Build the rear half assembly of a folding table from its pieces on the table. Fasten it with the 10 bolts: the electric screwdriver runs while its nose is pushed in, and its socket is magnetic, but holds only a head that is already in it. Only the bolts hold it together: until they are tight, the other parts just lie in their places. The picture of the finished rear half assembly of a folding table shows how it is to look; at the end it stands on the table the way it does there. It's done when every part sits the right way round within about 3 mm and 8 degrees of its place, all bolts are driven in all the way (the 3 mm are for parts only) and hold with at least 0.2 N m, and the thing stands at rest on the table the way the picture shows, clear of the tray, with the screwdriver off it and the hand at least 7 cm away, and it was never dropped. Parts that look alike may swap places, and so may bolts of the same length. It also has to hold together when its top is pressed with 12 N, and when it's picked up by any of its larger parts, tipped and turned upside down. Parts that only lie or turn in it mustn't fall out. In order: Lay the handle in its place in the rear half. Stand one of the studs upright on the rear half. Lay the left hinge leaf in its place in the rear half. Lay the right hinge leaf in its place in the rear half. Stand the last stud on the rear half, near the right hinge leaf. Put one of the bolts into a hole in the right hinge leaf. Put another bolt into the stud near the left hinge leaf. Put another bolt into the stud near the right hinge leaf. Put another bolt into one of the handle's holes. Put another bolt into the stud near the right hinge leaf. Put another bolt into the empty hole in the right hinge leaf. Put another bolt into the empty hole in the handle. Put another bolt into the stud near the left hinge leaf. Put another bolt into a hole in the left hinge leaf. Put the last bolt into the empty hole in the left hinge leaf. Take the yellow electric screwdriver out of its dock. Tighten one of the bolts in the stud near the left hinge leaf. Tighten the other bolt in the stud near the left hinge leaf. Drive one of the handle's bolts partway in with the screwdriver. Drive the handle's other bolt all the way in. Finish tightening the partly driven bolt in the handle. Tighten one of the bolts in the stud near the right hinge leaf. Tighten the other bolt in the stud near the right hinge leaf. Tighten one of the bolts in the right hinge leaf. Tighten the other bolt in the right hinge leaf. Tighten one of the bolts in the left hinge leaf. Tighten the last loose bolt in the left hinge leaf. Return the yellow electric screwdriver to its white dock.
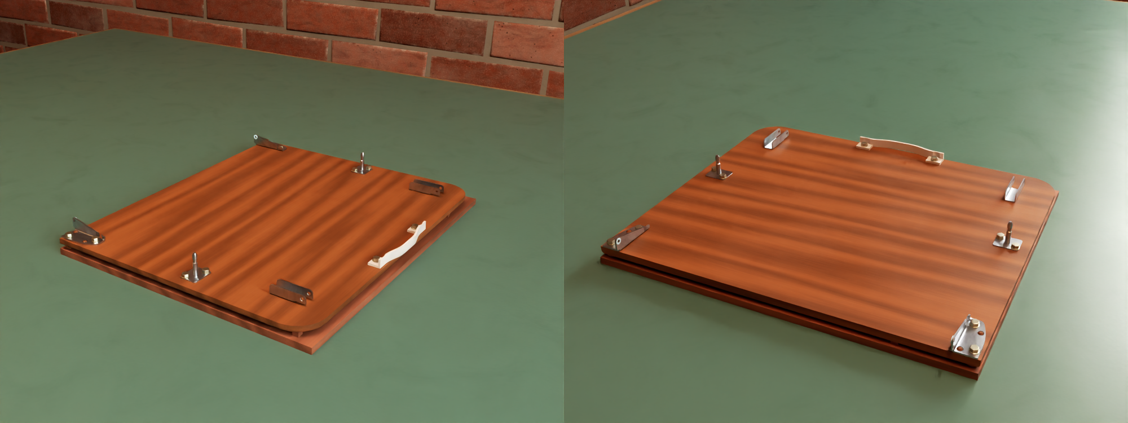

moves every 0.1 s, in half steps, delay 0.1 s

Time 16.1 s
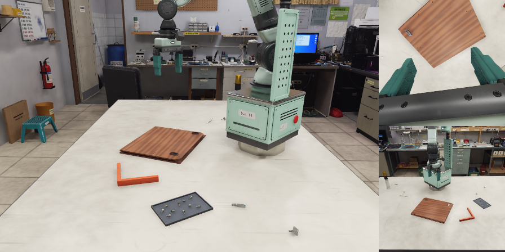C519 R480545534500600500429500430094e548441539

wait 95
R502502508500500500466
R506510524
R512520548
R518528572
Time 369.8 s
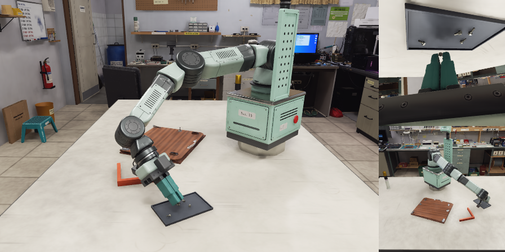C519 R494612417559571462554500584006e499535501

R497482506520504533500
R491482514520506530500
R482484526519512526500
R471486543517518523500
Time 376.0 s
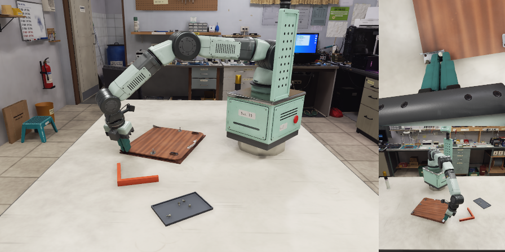C519 R439616513514592536594500466006e495516513

hold
hold
hold
hold
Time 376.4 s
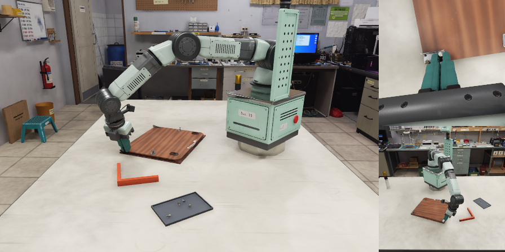C519 R439616513514592536594500466006e495517513

hold
hold
hold
hold
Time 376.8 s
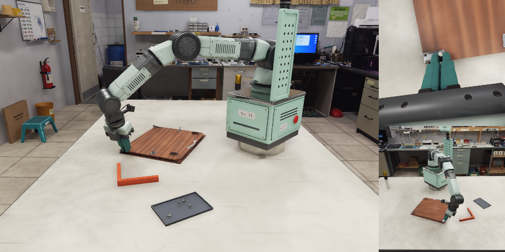C519 R439616513514592536594500466006e495517513

hold
R502502499
hold
R500504500
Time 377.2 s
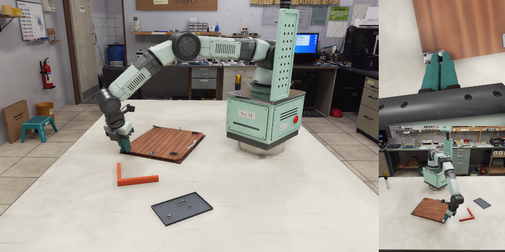C519 R439617513514592536594500466006e495517513

R500502500
hold
hold
hold
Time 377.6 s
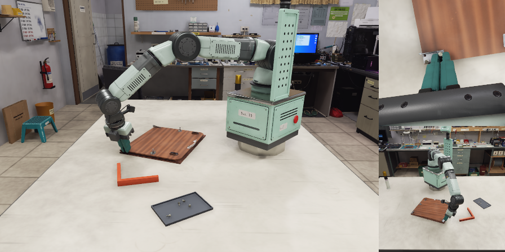C519 R439617513514592536594500466006e495517512

hold
hold
hold
R500500500500500500504
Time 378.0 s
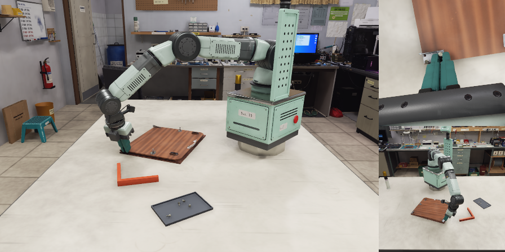C519 R439617513514592536594500466006e495517512

hold
hold
hold
R500492500
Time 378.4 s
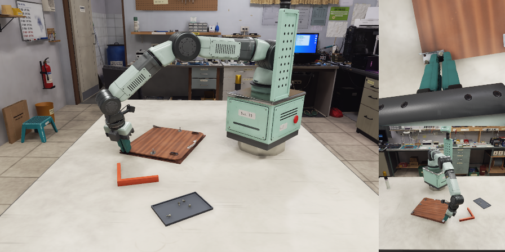C519 R439617513514592536594500466009e495517512

R499480498
R497472495
R496470488
R496476488
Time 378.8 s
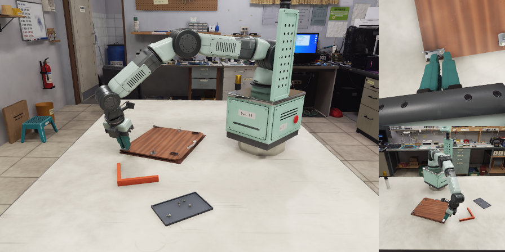C519 R438613512514592536594500466009e495514512

R497482490
R497490495
hold
R500500500
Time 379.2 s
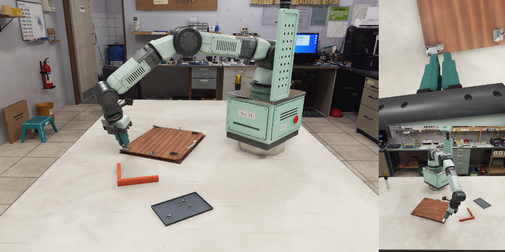C519 R438609510514592536594500466009e496513512

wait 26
R502500499
R509498486496498502500
R518496470492496502500
R533494446487492505500
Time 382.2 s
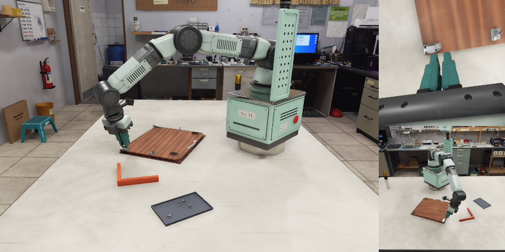C519 R439609508512593535594500467009e496511511

R545492428480488506500
R553490417479486507500
R557490415479486507500
R559494414478484505500
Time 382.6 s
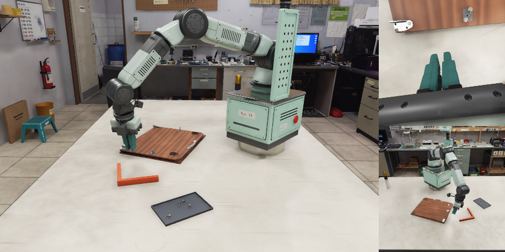C519 R449608493506597523597500475009e500499508

R558496413477484503500
R558496413479486502500
R558496410479486502500
R558498413476484502500
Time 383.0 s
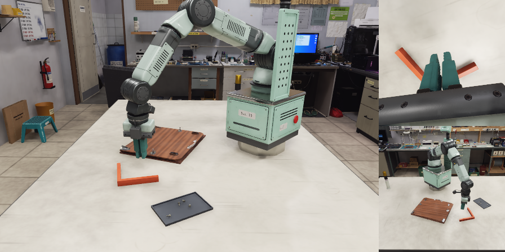C519 R461607474501600507599500486009e505490505

R559500416476484502500
R559500414478486501500
R562502412479486500500
R561504415479486500500
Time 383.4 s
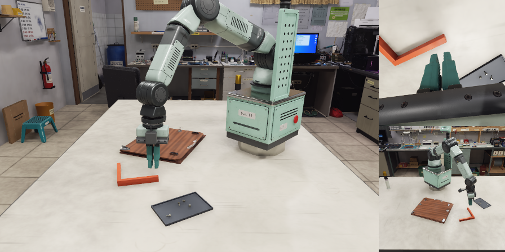C519 R474607455500599490600500498009e508487503

R562504412477484499500
R559504419478486498500
R554506428481488499500
R543506441484490500500
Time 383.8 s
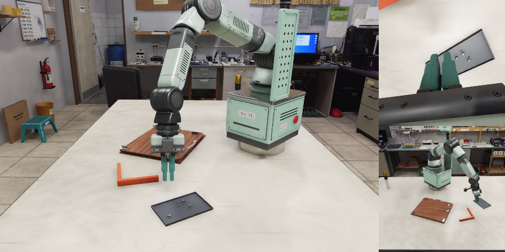C519 R485608439502597476600500507009e509488499

R534506450487490498500
R523504463490494498500
R516502475493496499500
R510502488
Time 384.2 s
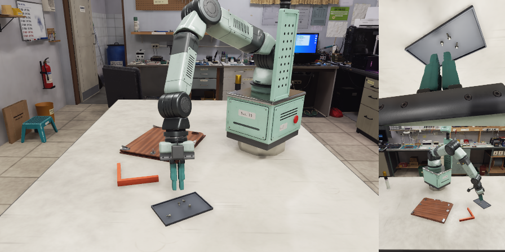C519 R493609427504594467599500514009e509491497

hold
hold
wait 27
R500502500495500498500
R499506498487500498500
